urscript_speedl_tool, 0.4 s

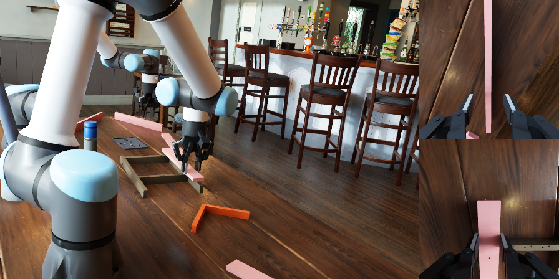R -18 414 1169, 0 100 -1, -91 0 -41, 34. L -255 409 1847, 0 100 0, 55 0 84, 50. Camera 1239, 3 27 96, 100 -10 0

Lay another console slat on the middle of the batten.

speedl(in_tool([0.000, 0.000, 0.009, 0.00, -0.01, 0.00]), a=5) # right
rq_move(195) # right
speedl(in_tool([0.000, 0.000, 0.000, 0.00, 0.00, 0.00]), a=5) # left
rq_move(105) # left
